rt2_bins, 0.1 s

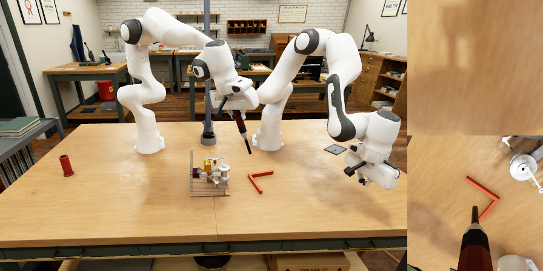R 456 96 349, -1 33 -94, -70 -67 -23, 28. L 566 591 103, -1 0 -100, -97 -24 1, 9. Camera 1300 -54 674, -90 2 -43, 2 100 -1

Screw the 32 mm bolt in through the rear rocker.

0 128 128 128 128 128 128 255 118 143 127 128 129 129 225
